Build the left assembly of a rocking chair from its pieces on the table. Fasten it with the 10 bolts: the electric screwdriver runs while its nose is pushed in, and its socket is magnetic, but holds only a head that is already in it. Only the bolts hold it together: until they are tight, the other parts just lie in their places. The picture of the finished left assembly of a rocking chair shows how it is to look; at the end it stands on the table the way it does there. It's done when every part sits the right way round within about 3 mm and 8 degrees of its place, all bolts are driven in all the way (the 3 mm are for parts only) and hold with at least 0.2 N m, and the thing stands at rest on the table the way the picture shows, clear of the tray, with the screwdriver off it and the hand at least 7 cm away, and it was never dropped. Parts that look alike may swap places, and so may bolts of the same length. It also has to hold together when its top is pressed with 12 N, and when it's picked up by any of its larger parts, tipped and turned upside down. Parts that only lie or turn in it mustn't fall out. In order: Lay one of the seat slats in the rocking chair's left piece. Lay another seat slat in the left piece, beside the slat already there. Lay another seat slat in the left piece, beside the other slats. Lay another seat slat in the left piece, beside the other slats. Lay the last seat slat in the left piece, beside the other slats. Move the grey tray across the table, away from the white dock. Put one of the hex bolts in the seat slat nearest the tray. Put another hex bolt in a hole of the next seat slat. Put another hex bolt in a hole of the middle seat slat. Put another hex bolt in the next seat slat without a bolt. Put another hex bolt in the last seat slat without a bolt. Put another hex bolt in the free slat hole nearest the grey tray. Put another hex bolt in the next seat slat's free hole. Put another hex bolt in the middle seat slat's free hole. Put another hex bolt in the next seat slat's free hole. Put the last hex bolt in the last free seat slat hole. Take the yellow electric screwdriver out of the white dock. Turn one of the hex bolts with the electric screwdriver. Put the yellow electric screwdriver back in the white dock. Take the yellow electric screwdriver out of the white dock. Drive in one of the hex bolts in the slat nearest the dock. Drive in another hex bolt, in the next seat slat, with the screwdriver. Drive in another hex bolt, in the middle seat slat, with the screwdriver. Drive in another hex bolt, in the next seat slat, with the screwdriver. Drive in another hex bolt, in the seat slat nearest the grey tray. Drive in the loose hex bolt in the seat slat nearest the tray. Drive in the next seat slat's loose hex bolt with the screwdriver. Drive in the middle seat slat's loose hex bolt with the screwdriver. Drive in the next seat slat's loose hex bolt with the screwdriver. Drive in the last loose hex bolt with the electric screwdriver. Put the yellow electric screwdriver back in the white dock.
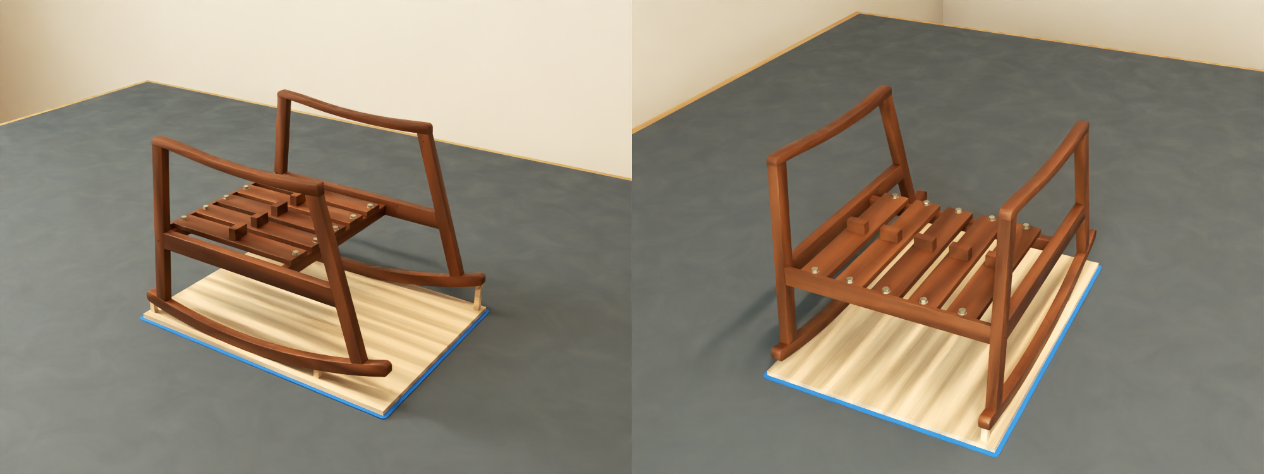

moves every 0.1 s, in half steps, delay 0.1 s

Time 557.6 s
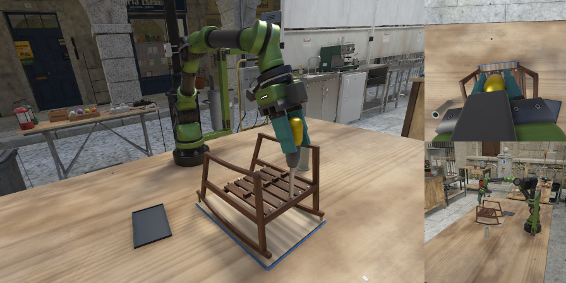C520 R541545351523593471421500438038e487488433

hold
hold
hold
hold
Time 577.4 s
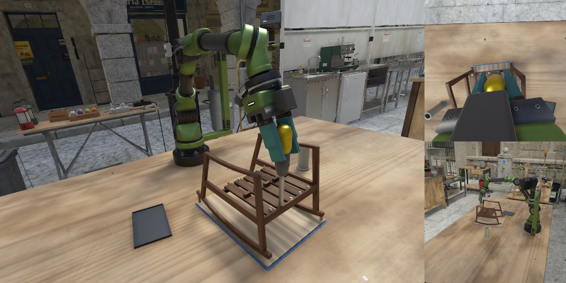C520 R534547346523593471421500438038e484489431

hold
hold
hold
hold
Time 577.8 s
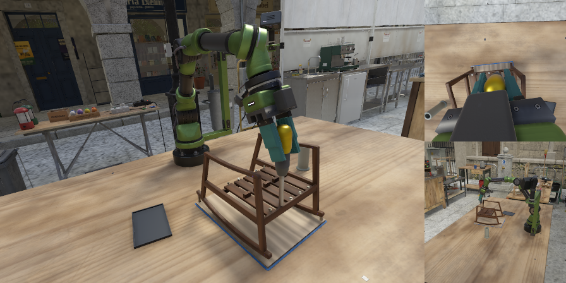C520 R534547346523593471421500438038e484489431

hold
hold
hold
hold
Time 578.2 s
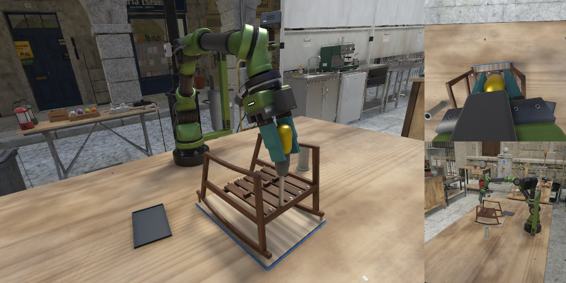C520 R534547346523593471421500438038e484489431

hold
hold
hold
hold
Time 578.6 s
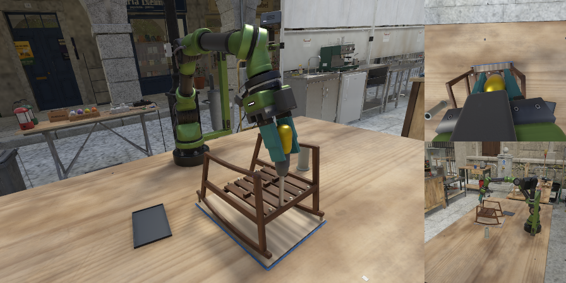C520 R534547346523593471421500438038e484489431

hold
hold
hold
hold
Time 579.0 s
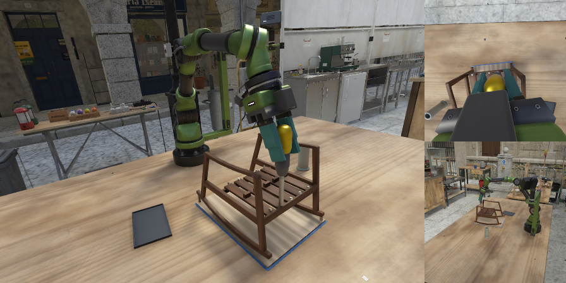C520 R534547346523593471421500438038e484489431

hold
hold
R500502500
R500484500
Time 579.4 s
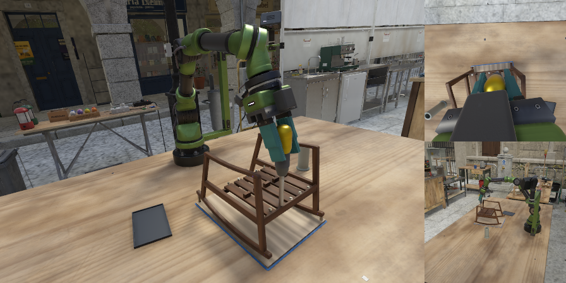C520 R534546346523593471421500438038e484489431

R491464495
R480446490
R474452484
R477472484
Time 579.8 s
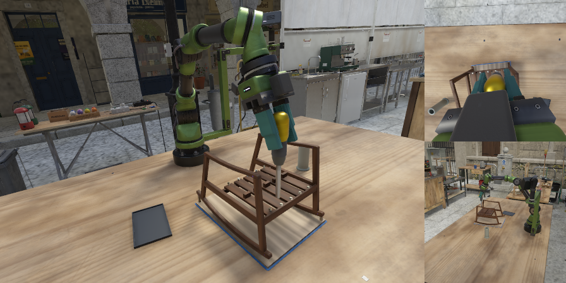C520 R531538344523593472421501438038e483490430

R481488485
R483496489
R488500492
R496504495
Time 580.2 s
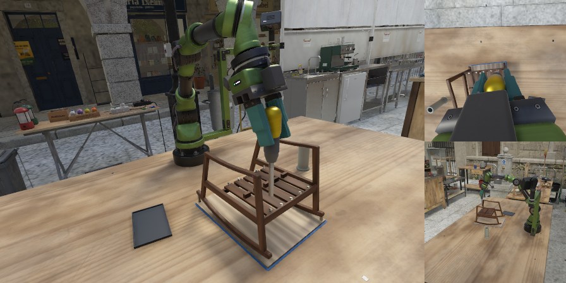C520 R527536341523593472421501438038e483491428

hold
hold
hold
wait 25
R499506502
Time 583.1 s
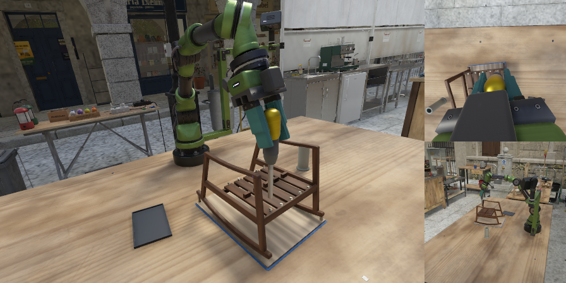C520 R527537341523593472421501438038e482491428

R499514502
R499520502
R500520500
R500516500
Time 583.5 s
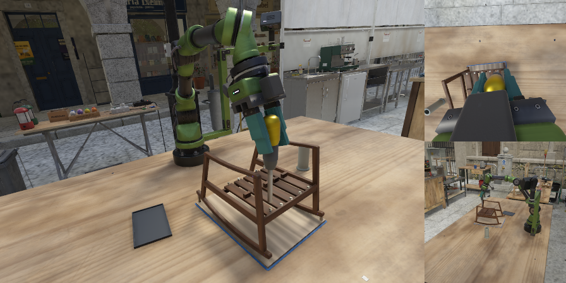C520 R527541341523593471421500438038e482490429

R500512500
R500508500
R500506500
R498504499
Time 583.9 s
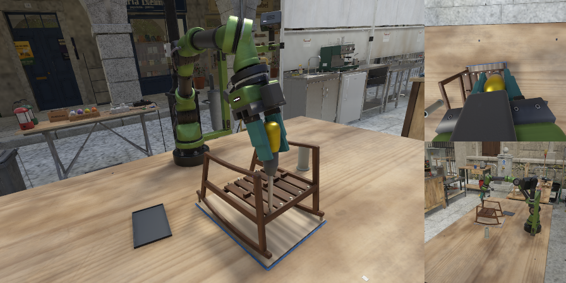C520 R527543341523593472421501438038e482490429

R498504499
R500504500
hold
R503504499
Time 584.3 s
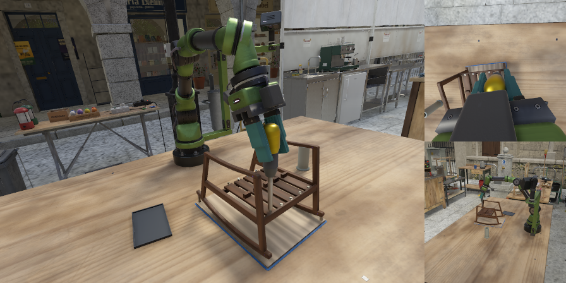C520 R527544341523593471421500438038e482490429

hold
R503502499
hold
hold
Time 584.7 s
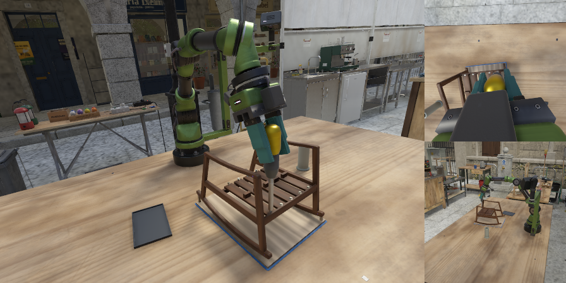C520 R527544341523593471421500438038e482491428

hold
hold
hold
hold
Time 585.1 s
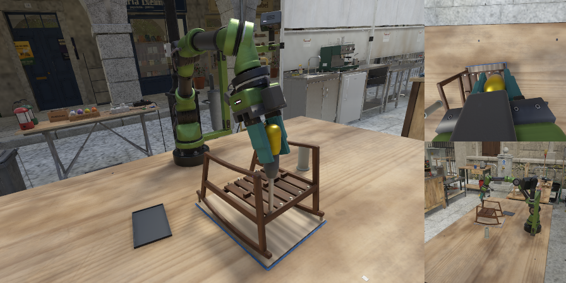C520 R527544341523593471421500438038e482491428

R500500500
R500502500
R499506502
R499512502
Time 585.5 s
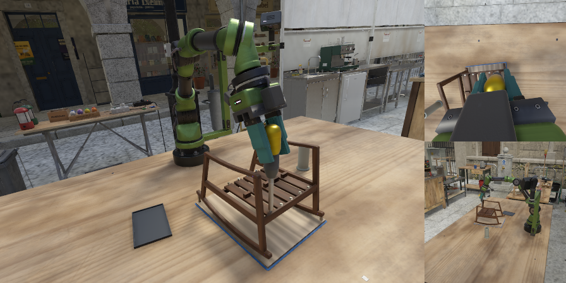C520 R527544341523593471421500438038e482491428

R500516500
R500514500
R500514500
hold
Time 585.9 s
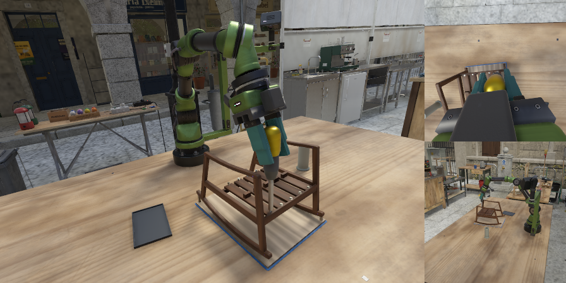C520 R527545341523593471421500438038e482490428

hold
hold
R500512500
hold
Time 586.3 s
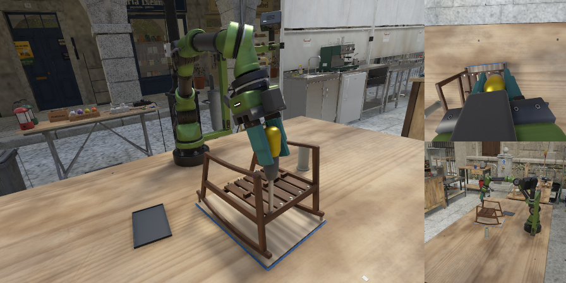C520 R527545341523593471421500438038e482490428

R500514500
hold
hold
hold
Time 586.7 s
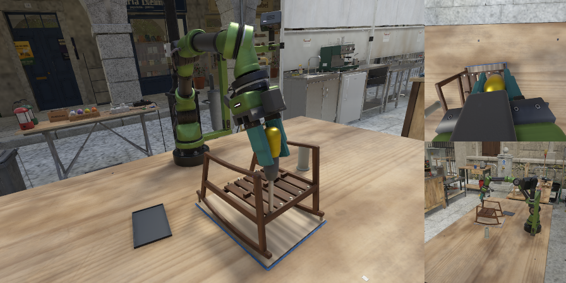C520 R527546341523593471421500438038e482491428

hold
R500514500
hold
hold
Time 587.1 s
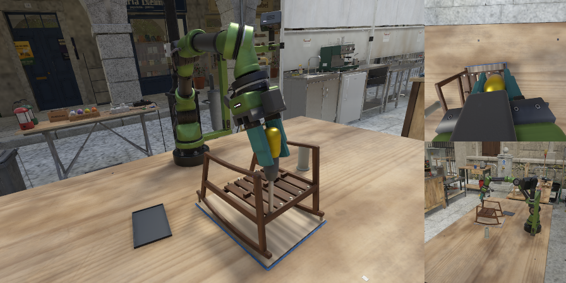C520 R527546341523593471421500438038e482491428

hold
hold
hold
hold
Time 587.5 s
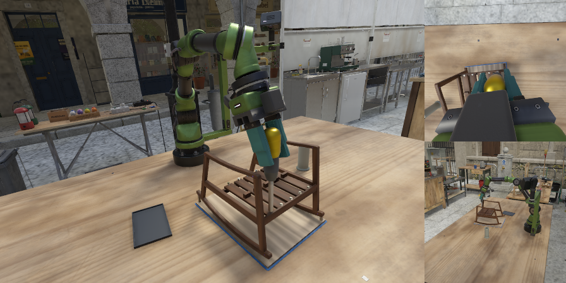C520 R527546341523593471421500438038e482491428

hold
hold
R502514501
hold
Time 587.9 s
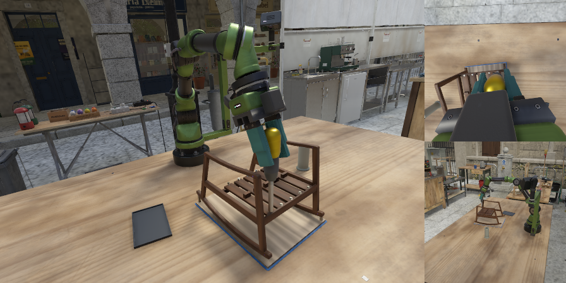C520 R527546341523593471421500438038e482491428

R500514500
R500512500501500498500
hold
R500512500
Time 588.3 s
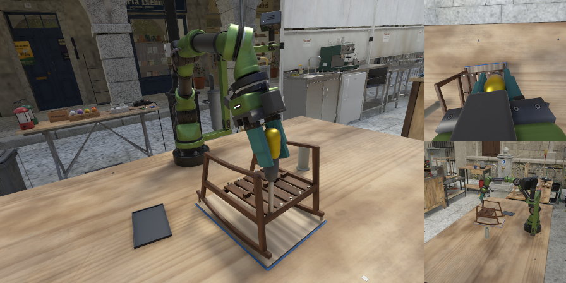C520 R527546341523593471421500438038e482490428

R500514500
hold
hold
hold
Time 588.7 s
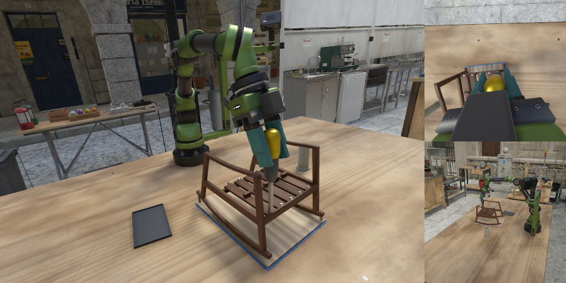C520 R527546341523593471421501438038e481490428

hold
R501514503
hold
R500516500
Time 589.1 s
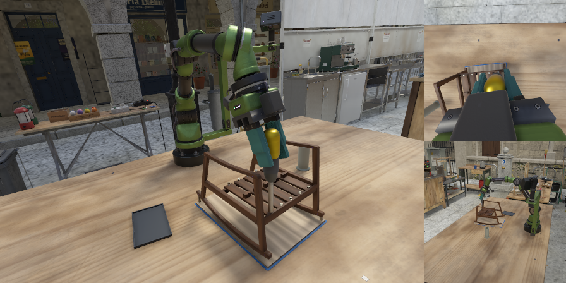C520 R527547341524593471422500438038e481490429

R500514500
R500510500
R500506500
R500502500
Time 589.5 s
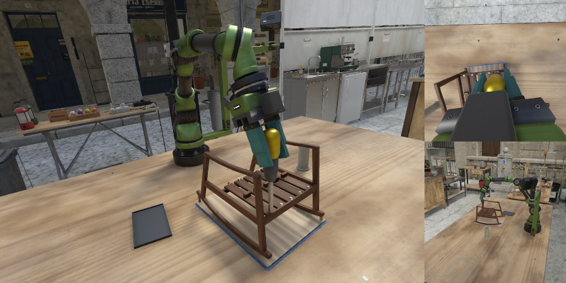C520 R527546341524593471421501438038e481490429

R500500500
R500506500
R500512500
R500516500
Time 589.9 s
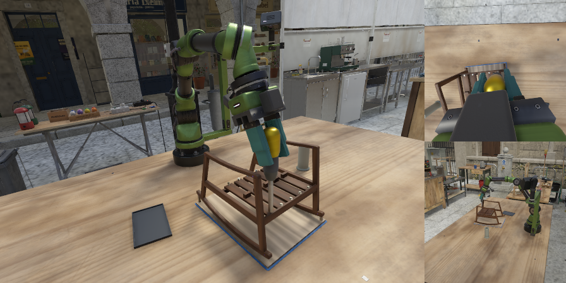C520 R527546341524593471421501438038e481490429

R500518500
R500518500
hold
hold
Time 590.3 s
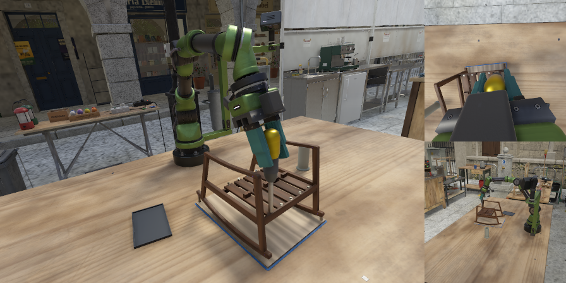C520 R527547341524593471421501438038e481490429

hold
hold
hold
hold
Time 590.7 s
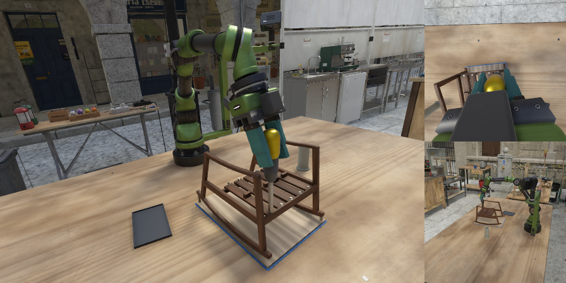C520 R527547341524593471421501438038e481490429

hold
hold
hold
hold
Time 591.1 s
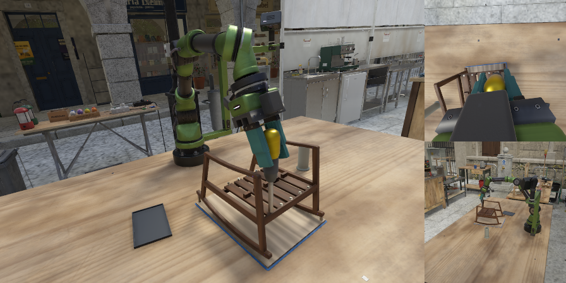C520 R527547341524593471421501438038e481490429

hold
hold
hold
hold
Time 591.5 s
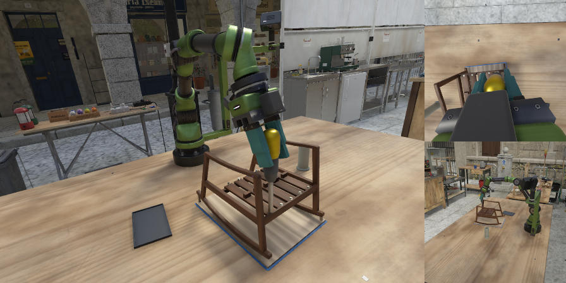C520 R527547341524593471421501438038e481490429

hold
hold
hold
hold
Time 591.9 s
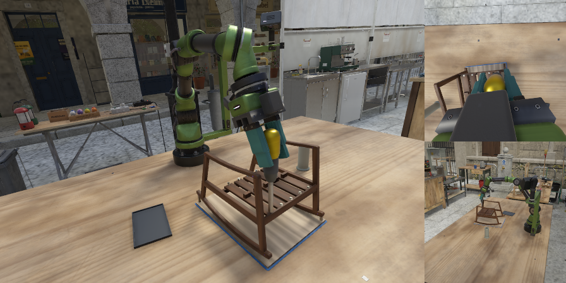C520 R527547341524593471421501438038e481490429

hold
hold
hold
hold
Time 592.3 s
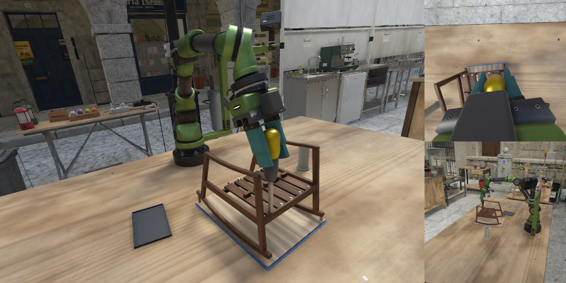C520 R527547341524593471421501438038e481490429

hold
hold
hold
hold
